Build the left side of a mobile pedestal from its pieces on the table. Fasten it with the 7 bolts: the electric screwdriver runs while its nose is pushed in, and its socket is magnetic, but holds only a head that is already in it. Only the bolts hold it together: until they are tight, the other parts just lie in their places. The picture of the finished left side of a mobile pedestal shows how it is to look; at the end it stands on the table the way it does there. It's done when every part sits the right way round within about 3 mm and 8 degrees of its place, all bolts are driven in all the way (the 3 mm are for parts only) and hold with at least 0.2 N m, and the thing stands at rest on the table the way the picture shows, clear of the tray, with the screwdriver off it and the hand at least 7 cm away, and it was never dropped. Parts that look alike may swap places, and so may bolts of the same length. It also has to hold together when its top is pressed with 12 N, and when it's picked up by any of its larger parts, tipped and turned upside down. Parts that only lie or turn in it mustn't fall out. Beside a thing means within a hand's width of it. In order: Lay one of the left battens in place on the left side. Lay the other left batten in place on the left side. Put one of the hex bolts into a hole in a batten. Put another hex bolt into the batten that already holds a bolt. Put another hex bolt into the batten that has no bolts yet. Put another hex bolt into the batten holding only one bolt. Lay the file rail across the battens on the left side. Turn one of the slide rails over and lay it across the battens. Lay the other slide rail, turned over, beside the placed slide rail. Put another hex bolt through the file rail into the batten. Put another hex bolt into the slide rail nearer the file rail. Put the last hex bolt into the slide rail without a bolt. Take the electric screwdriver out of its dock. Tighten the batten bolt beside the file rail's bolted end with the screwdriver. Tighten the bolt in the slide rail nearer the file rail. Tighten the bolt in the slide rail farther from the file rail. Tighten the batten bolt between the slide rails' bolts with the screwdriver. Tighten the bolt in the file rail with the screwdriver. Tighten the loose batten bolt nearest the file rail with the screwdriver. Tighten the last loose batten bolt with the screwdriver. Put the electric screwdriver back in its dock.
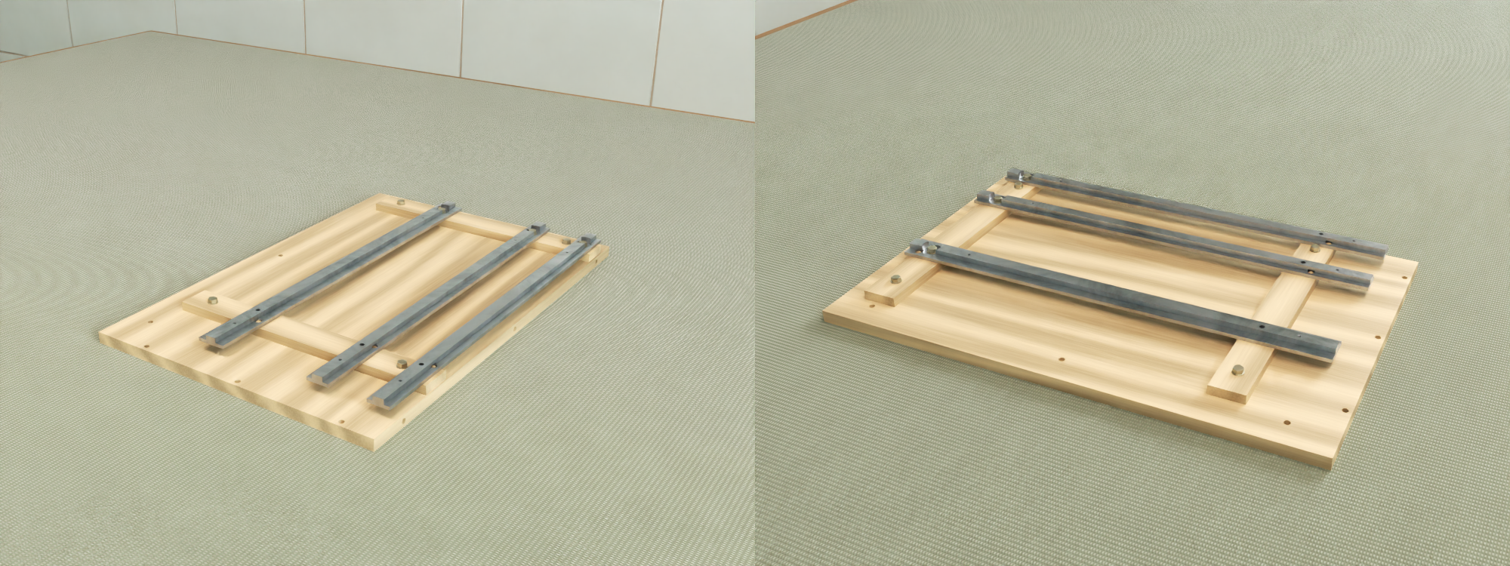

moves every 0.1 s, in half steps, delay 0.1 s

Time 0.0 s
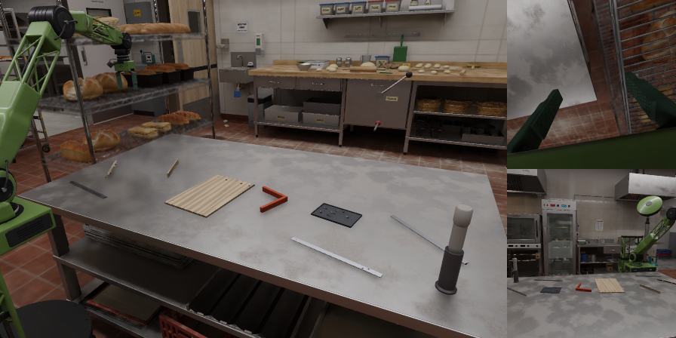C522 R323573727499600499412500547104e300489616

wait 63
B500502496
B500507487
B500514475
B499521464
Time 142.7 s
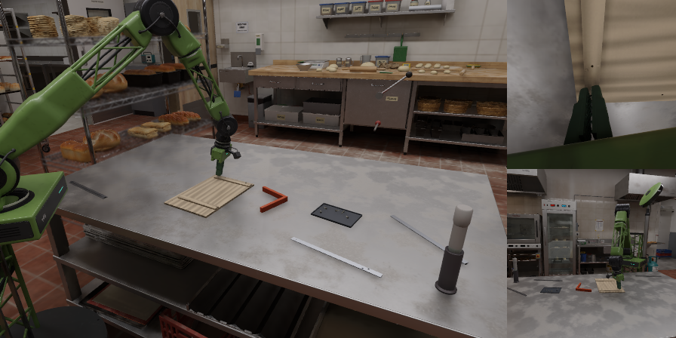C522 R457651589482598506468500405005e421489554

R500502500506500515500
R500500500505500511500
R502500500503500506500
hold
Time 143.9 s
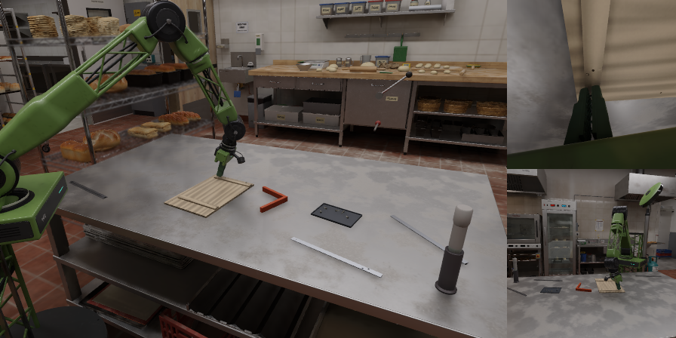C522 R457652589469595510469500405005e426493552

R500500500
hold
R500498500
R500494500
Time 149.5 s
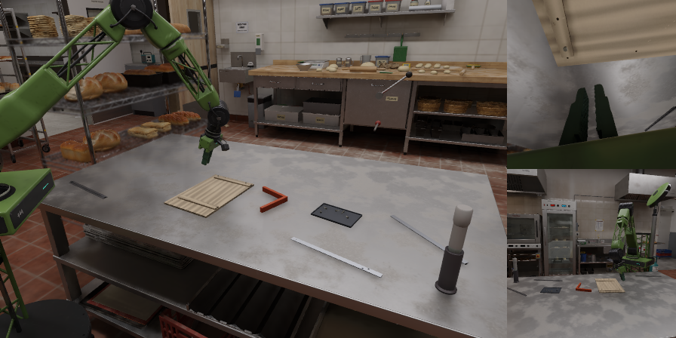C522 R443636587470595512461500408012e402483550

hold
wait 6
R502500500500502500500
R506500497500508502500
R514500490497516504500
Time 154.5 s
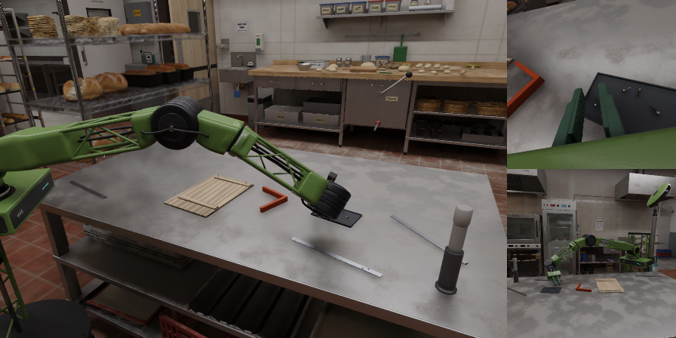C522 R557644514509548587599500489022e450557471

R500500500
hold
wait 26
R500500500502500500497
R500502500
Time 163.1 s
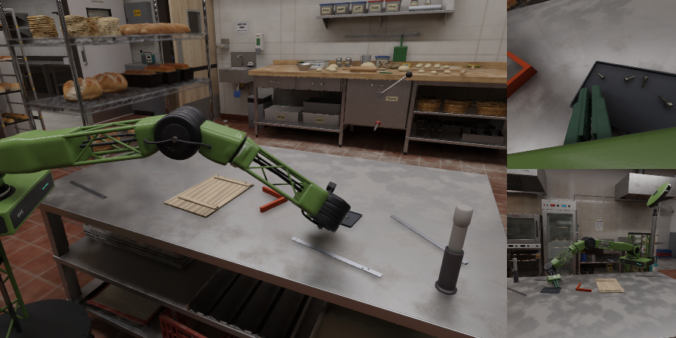C522 R557652514508547588600500491005e451564470

R498484500490498501500
R500470498486498500500
R494462497480500501500
R484458500475500503500
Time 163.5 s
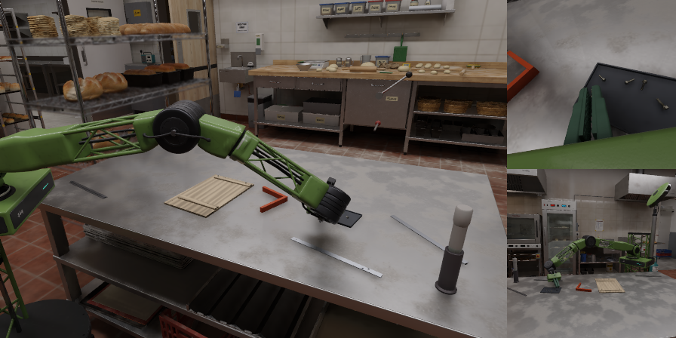C522 R556649514507553585600500491005e450559471

R469464504473500502500
R452476509475498503500
R433486517475498503500
R420496521477500503500
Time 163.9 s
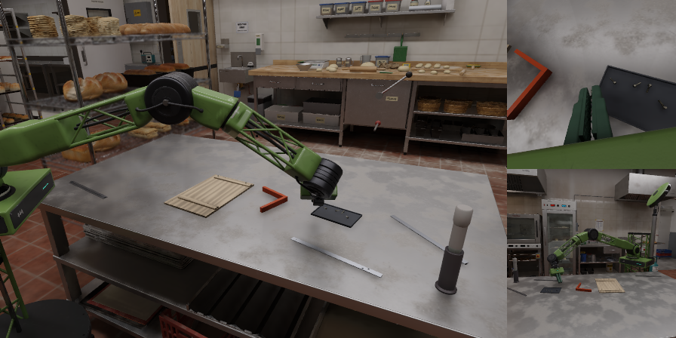C522 R550641515507567574600500491005e446539476

R412500524478500501500
R410502524478498501500
R408500523477498503500
R408500521477498503500
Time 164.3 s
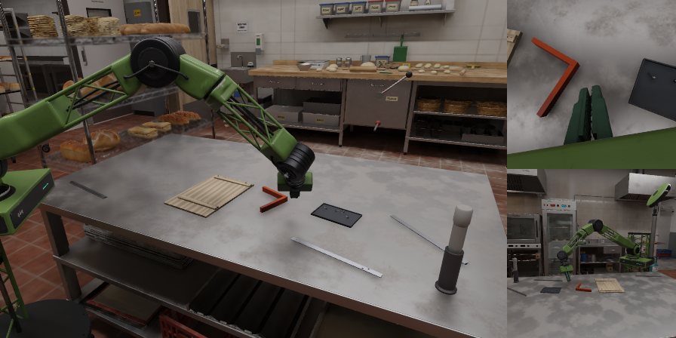C522 R531641520506578562600499491005e437517484

R410500522479498503500
R410498522479500503500
R410498522477500503500
R410496522477498503500
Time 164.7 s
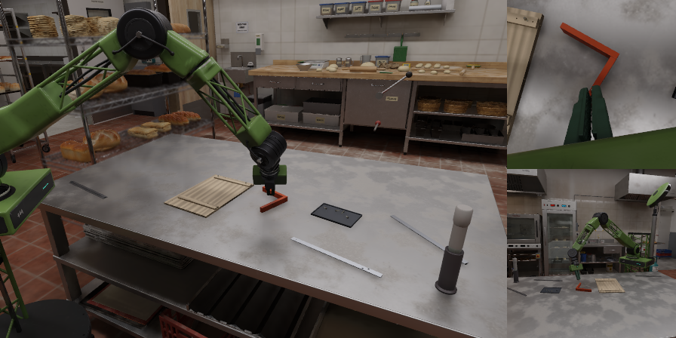C522 R511641524505587549600499492005e428500493

R412498522479498503500
R410498522479500503500
R410498522477500503500
R410498524477498503500
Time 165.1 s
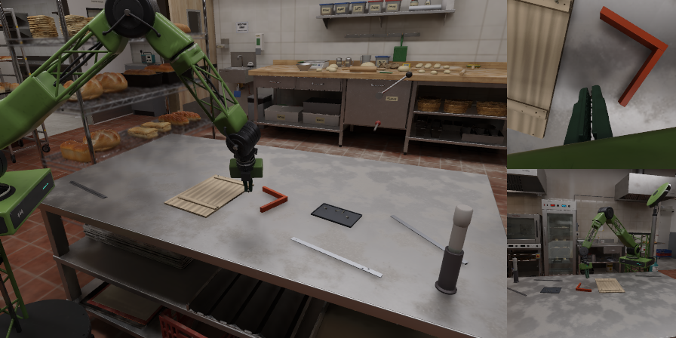C522 R491640529504594534600499492005e419487502

R410496522479500503500
R408496521479500503500
R408498521477498503500
R408496521477500503500
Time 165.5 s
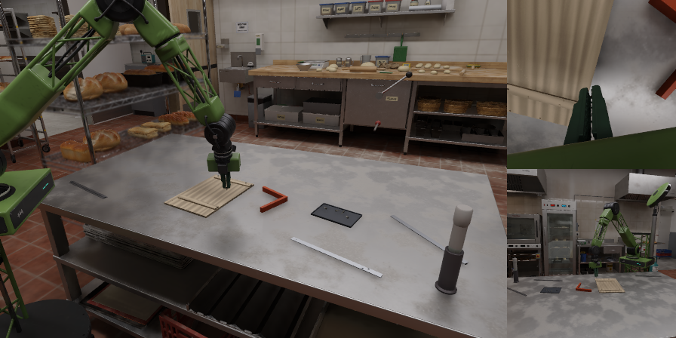C522 R470640534502598519600499493005e409478513

R408494521479500503500
R410496520480500501500
R410498520480500501500
R410496522479500503500
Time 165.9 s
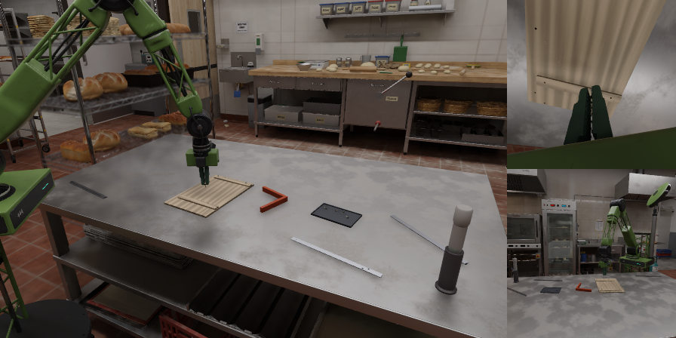C522 R450639538501600503600499493005e400471524

R418498521479500503500
R433510517484500502500
R452520513488500502500
R471526508
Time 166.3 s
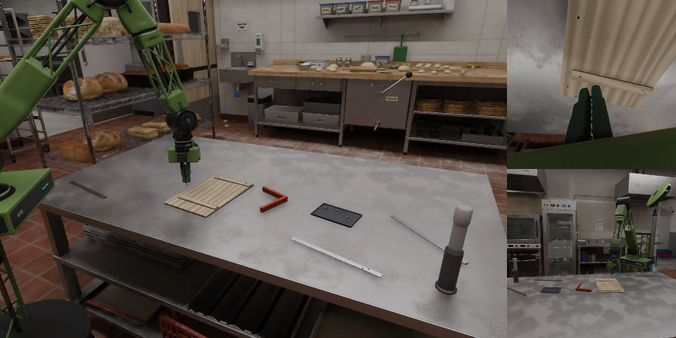C522 R432639543500599488600499494005e393468535

R485526504498500502500
R496518499
R500510500
R502506500
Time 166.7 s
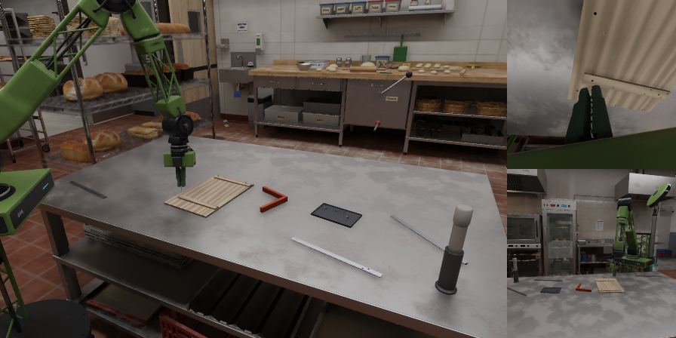C522 R428644544499599485600500494005e395471540

hold
hold
hold
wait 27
R500506500
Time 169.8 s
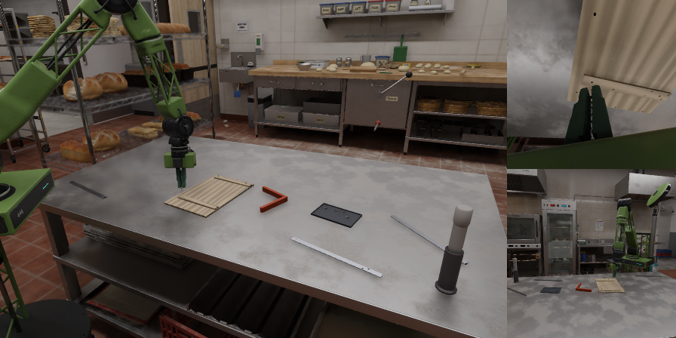C522 R428645544499599485600500494005e395472540

R500512500
R500520498
R500522498
R502520498
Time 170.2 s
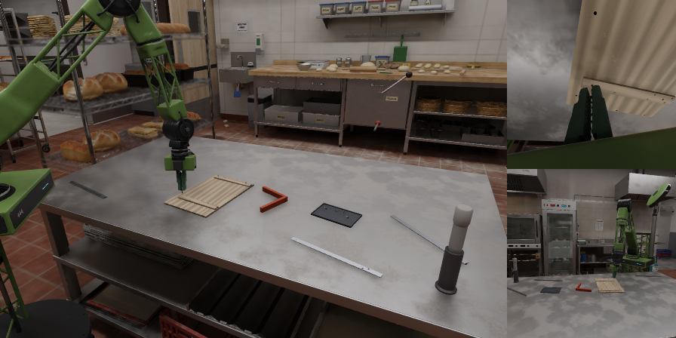C522 R428648543499599485600500494005e397474541

R502514500
R500508500
R500506498
hold
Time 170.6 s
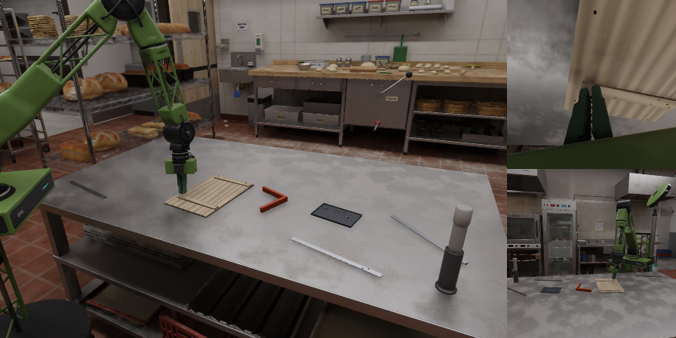C522 R428651543499599485600500494005e399476541

R498502498
R499502496
R499502496
R498502498498500500500
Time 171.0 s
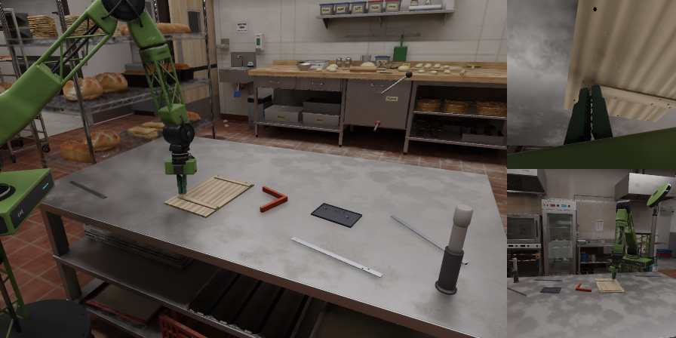C522 R428651543499599486600500494005e400477541

R498502498496500499500
R498502498490500501500
R498502498484500502500
R500502500482500501500
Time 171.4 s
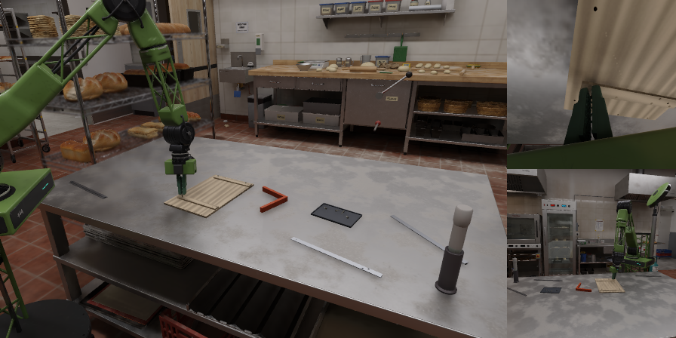C522 R428651542499598480600500494005e400477543

R500502500484500500500
R500500500486500500500
R500502500490500501500
hold
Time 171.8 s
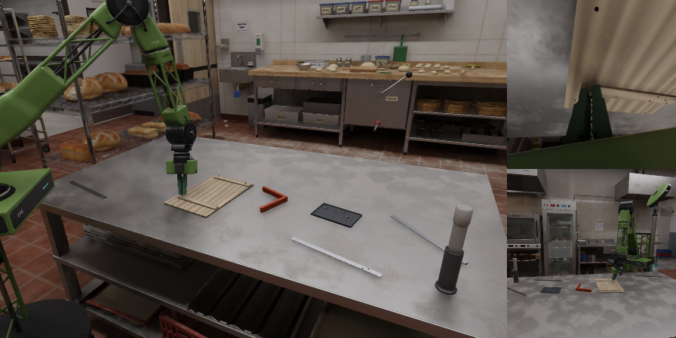C522 R428652542498595469600500494005e400480548

hold
hold
hold
hold
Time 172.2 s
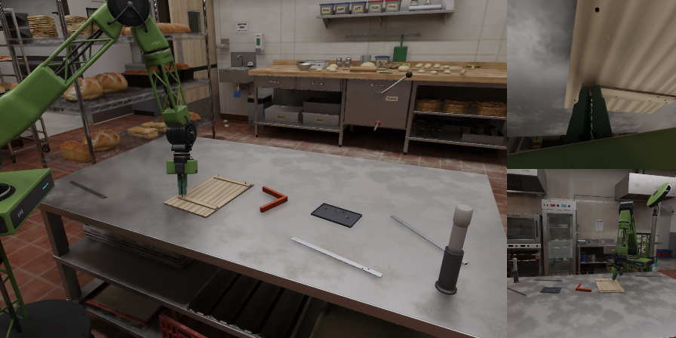C522 R428652542498595468600500494005e400481549

hold
hold
R500500500500500500514
R500500500500500500506
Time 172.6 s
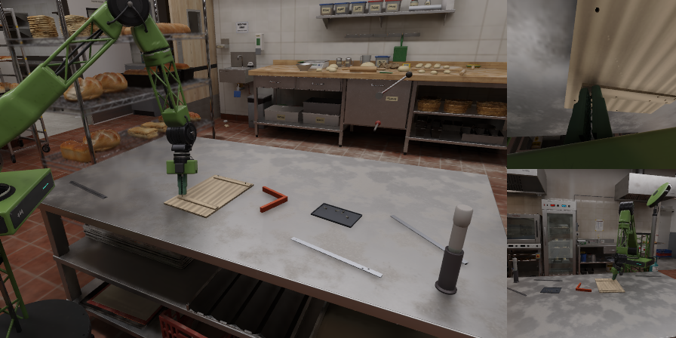C522 R428652542498595468600500494005e400481549

hold
hold
R500498500
R500494500
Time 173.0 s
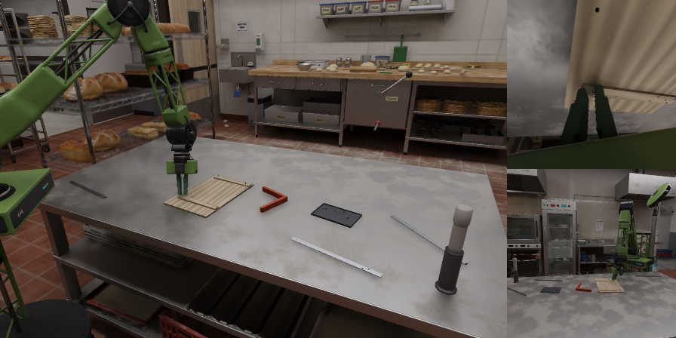C522 R428652542498595468600500494012e400481549

R500490500
R500476500
R500462498
R500448498
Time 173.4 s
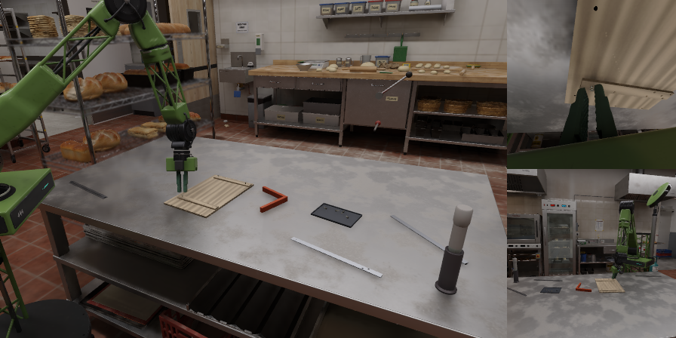C522 R428648542498595468600500494012e398478548

R500446500
R498456502
R498472500
R502486500
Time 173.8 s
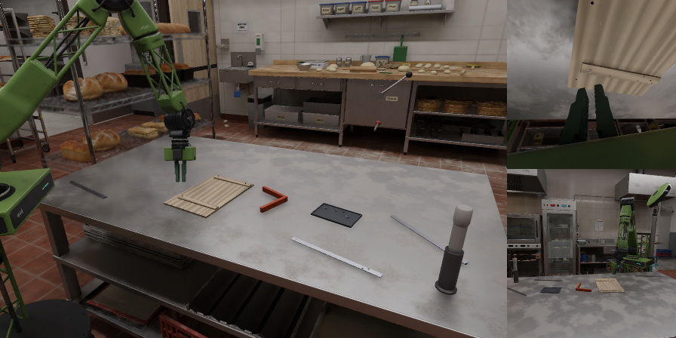C522 R428638542499595468600499494012e391470545

hold
hold
hold
hold
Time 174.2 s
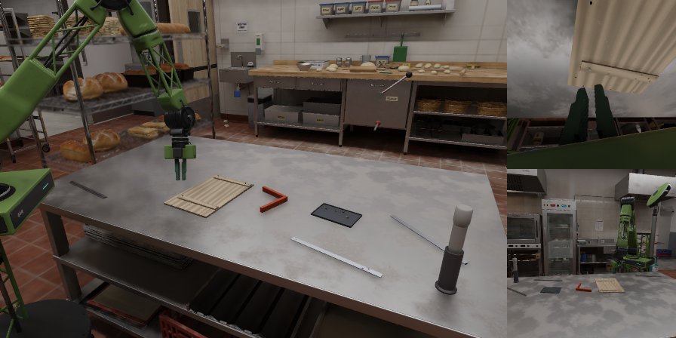C522 R428636542498595468600500494012e390469544

hold
hold
hold
hold
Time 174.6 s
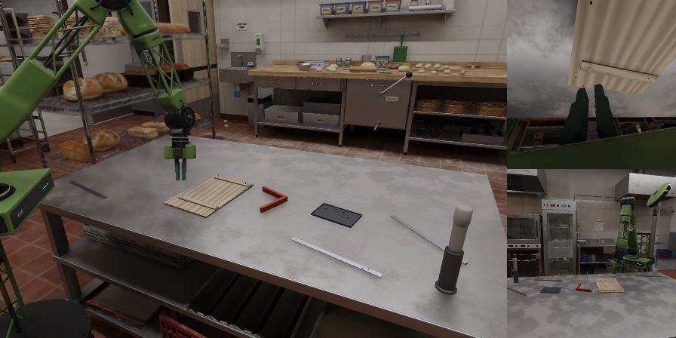C522 R428636542498595468600500494012e390469544

hold
hold
hold
hold
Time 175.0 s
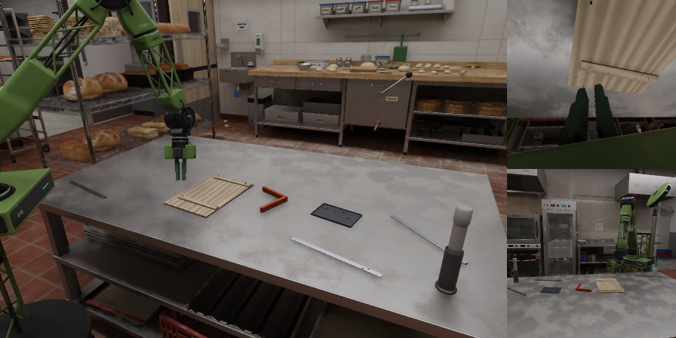C522 R428636542498595468600500494012e390469544

hold
hold
hold
hold
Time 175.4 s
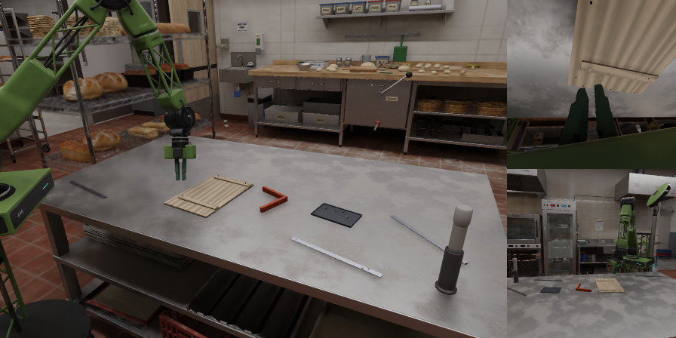C522 R428636542498595468600500494012e390469544

hold
hold
hold
hold
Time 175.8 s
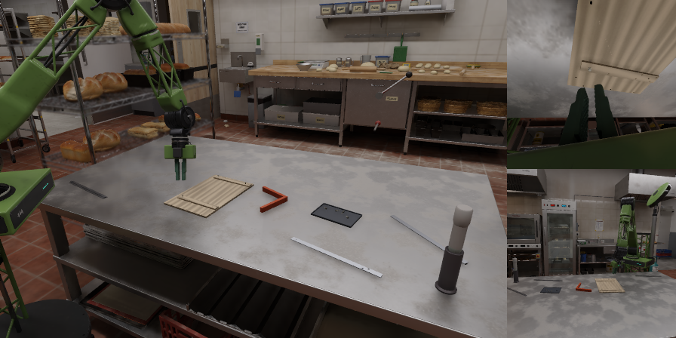C522 R428636542498595468600500494012e390469544

hold
hold
hold
hold
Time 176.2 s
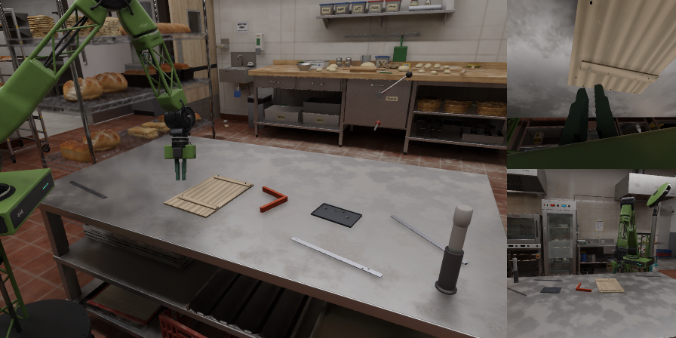C522 R428636542498595468600500494012e390469544

hold
hold
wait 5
B495504493
B484512479
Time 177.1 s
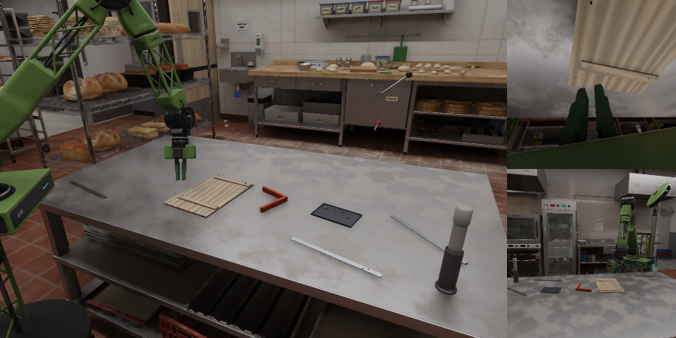C522 R428637542498595468600500494012e390469544

B473520463
B466524455
B467522458
R498500500 B477515471
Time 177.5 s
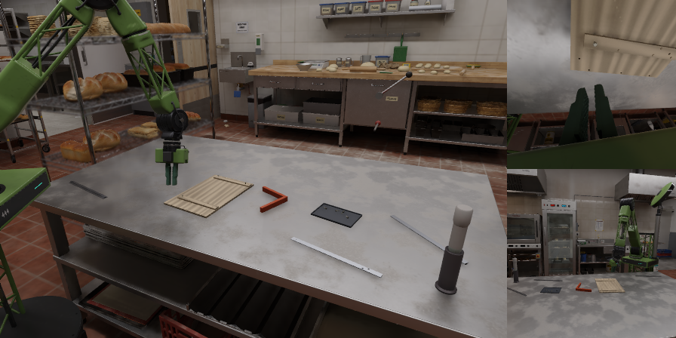C522 R420637530495595469598500482012e384469538

hold
R502502498
hold
hold
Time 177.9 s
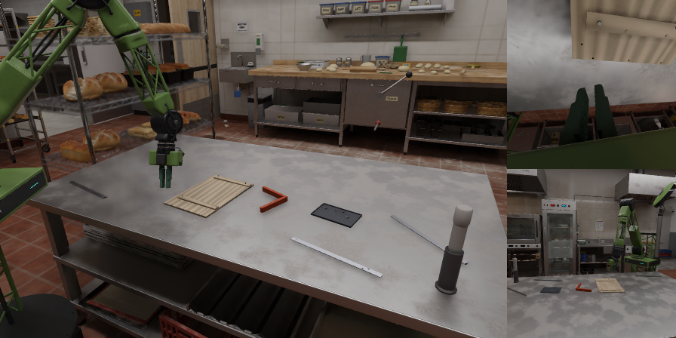C522 R417637526494595469598500479012e379469534

hold
hold
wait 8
R504500501
R514500500504504501500
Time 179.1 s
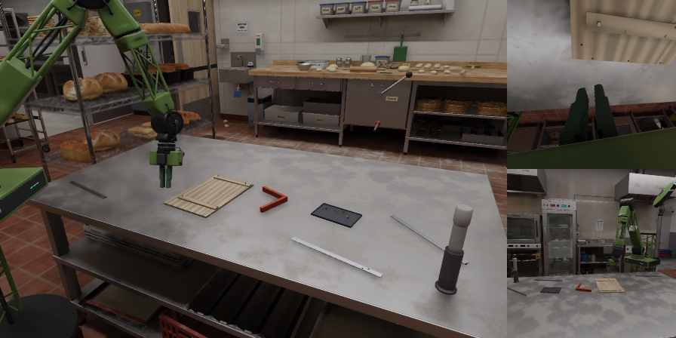C522 R417637526494595469598500479012e380469534

R531502498508508501500
R549504497514512502500
R567506497520516501500
R583504498524518499500
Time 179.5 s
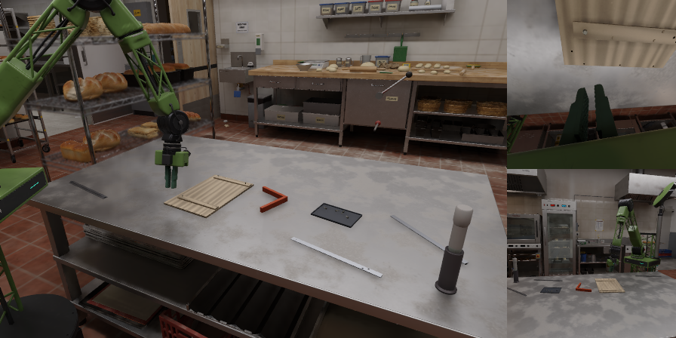C522 R423637526491596475596502474012e382470530

R593504497527518498500
R596508495529520496500
R596506495529520494500
R598504496528518490500
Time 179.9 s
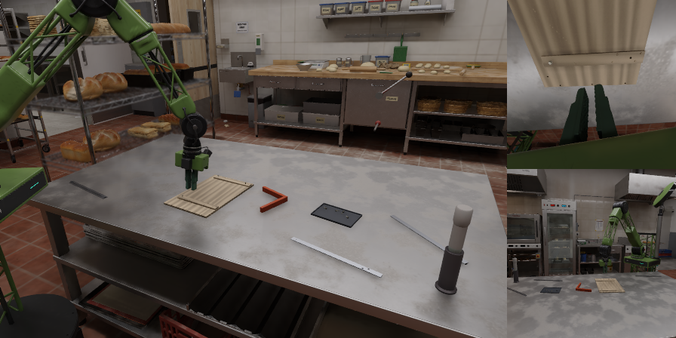C522 R443638526490599496592507461012e390476519

R600504496528518488503
R602504494528520486500
R604504494527520484500
R605504497527520482500
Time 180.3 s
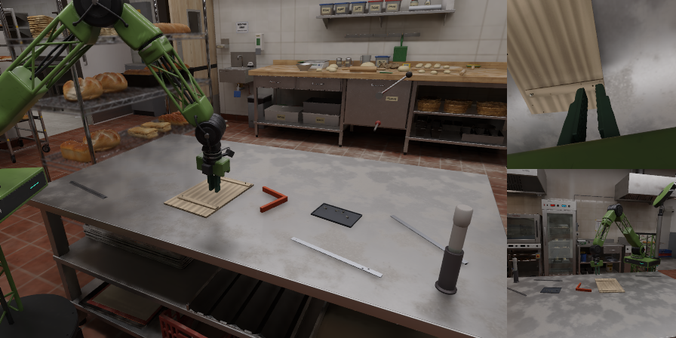C522 R465639525499598517586510450015e398483509

R604504496525520479500
R602504494523520479500
R600502494521520477500
R602502494521520477500
